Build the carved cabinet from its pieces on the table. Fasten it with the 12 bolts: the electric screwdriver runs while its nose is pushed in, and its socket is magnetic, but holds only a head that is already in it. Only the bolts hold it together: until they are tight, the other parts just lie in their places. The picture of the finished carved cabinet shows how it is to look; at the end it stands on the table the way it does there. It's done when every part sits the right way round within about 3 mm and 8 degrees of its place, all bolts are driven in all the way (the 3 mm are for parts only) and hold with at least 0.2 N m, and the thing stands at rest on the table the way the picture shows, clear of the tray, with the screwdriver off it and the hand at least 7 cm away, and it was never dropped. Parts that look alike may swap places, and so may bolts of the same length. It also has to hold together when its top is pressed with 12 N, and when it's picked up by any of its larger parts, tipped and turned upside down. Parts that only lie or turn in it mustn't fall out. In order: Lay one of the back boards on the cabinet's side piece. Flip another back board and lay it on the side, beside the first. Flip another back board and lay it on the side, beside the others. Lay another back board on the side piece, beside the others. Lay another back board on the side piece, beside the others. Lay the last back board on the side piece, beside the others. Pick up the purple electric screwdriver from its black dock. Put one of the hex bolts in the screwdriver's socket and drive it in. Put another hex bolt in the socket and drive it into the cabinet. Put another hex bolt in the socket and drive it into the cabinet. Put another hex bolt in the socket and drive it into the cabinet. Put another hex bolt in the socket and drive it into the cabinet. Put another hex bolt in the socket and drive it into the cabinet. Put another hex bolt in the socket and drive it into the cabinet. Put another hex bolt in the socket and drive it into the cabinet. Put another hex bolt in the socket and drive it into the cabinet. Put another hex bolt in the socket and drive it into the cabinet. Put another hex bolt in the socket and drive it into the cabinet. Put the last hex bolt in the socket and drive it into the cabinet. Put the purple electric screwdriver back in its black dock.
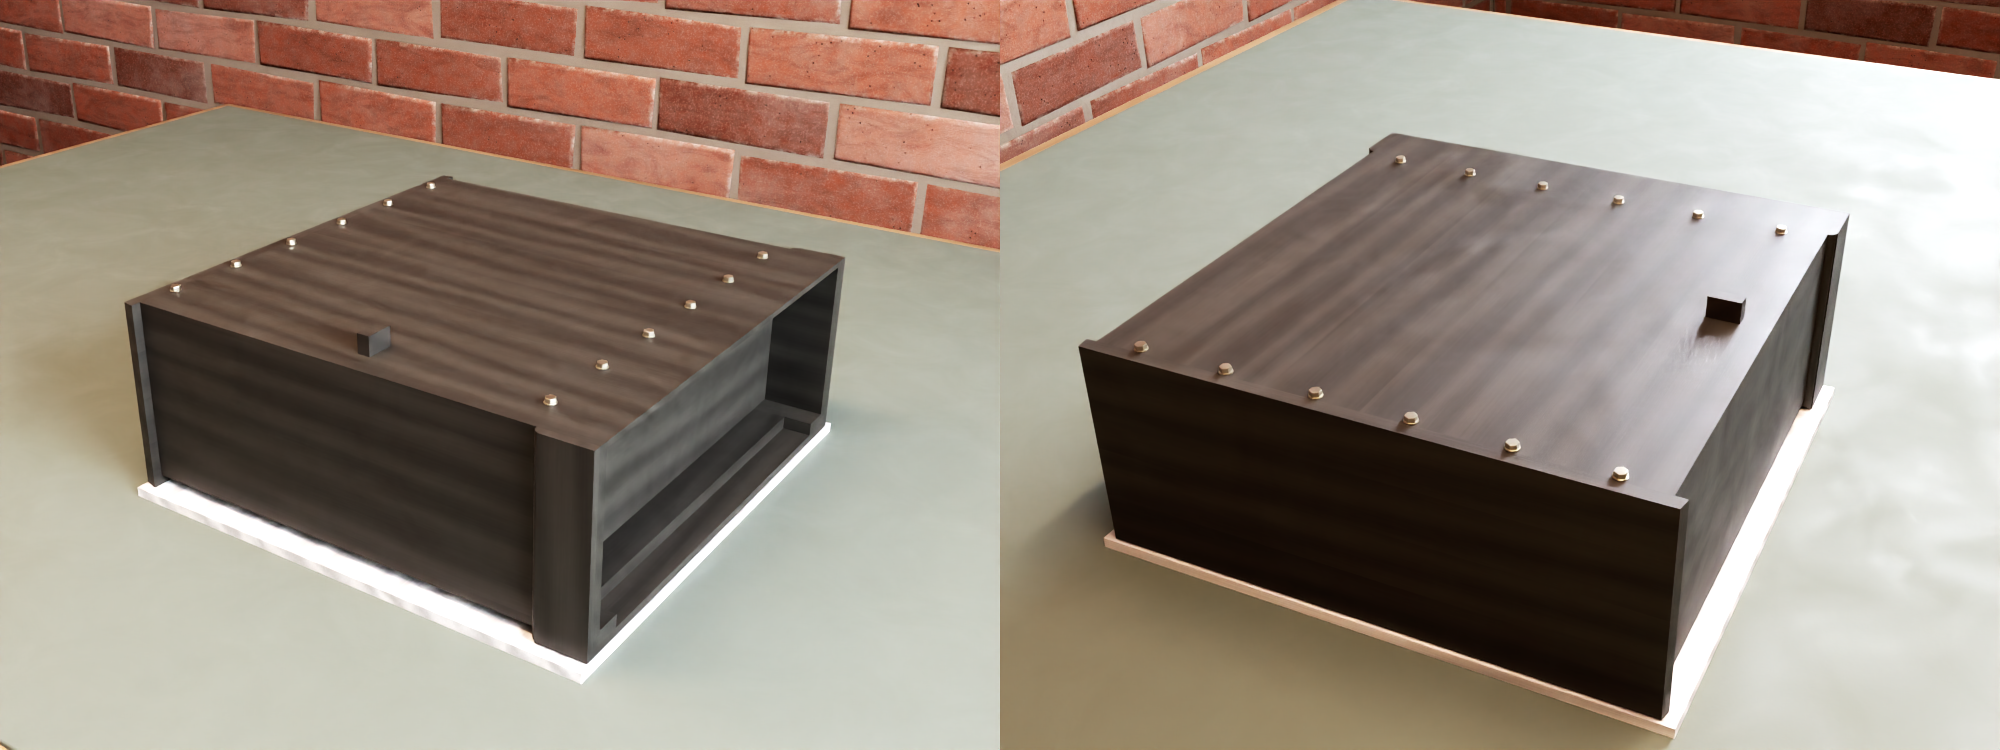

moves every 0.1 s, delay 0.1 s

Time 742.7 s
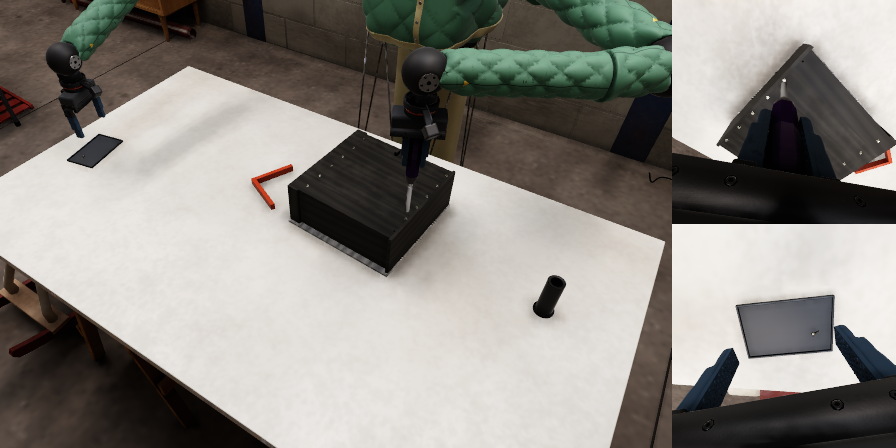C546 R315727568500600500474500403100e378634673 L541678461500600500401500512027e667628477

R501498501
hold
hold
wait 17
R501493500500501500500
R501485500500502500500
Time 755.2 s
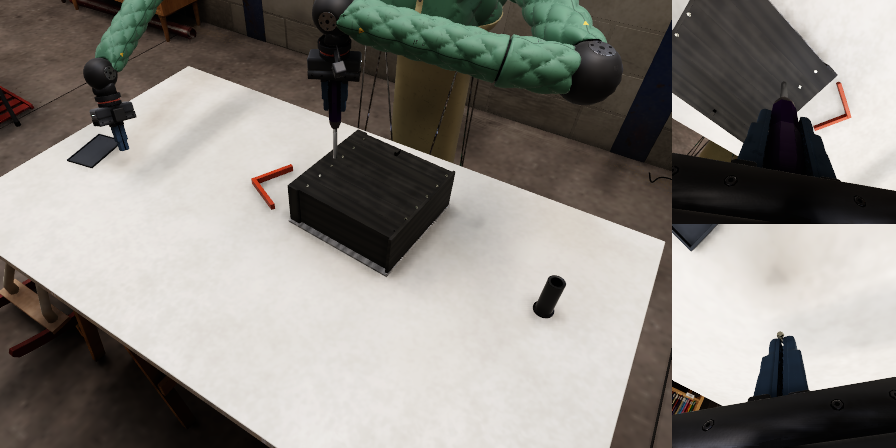C546 R345734548515591461563521574002e380640682 L497665497500600500401500512027e619625466

R539489493489473507500 L461496537e444501502
R540489492489473507500e501509501 L460498537
R540489493488474507500 L460498536
R540486493487474508500 L461497535
R540490494487474509500 L464503532
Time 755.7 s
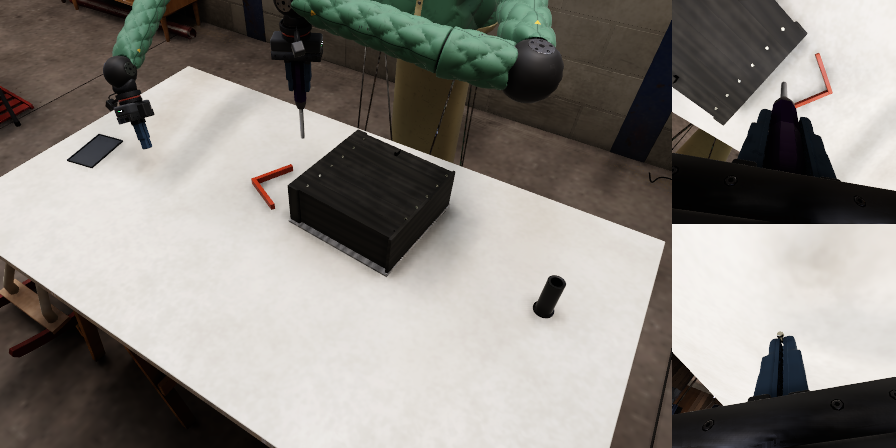C546 R362730544524586454524540588002e380641687 L478664514500600500401500512027e592624468

R539489493486475509500 L470506527
R540490493485475509500 L478509519
R540491493485476509500 L488509512
R540492492485476510500
R540491491484476510500
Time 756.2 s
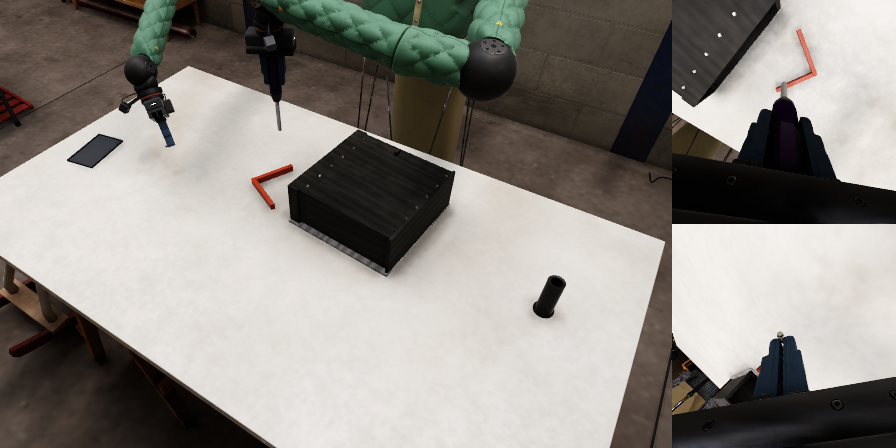C546 R382726541533578447477561576002e382644690 L462668528500600500401500512027e574627472

R540493492484477511500 L502497500
R540492493483478511500
R540492494482478511500e502512494
R538491494482479511500
R539490494482479512500
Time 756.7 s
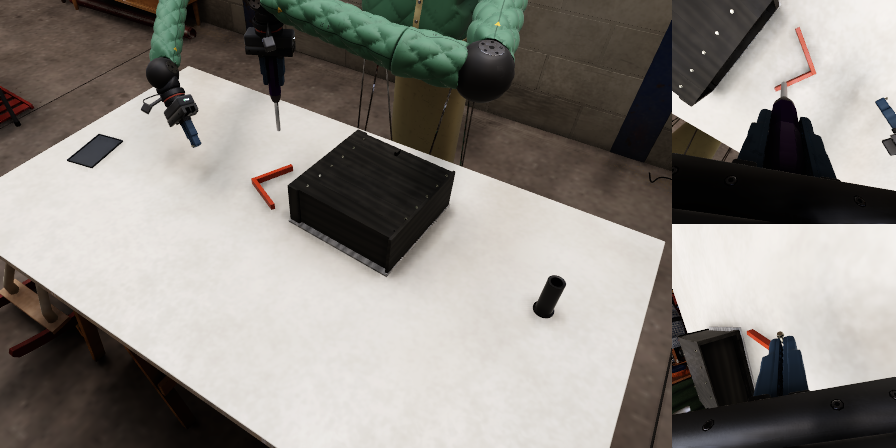C546 R403722536542568441437569535002e383648691 L461668528500600500401500512027e574627472

R540490493481480512500
R540490493480480513500
R539491493480481513500
R540493494481482513500
R541493494480482513500
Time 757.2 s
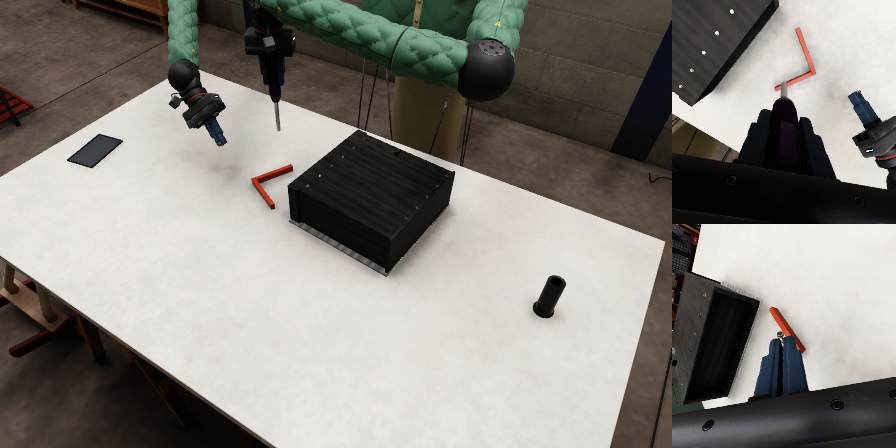C546 R423718533550558436418556487002e384654690 L461668528500600501401500512027e574627472

R541492494479482513500
R539492494478483513500
R540492493478484514500
R537492493480486513500e507522488
R535491493483488511500
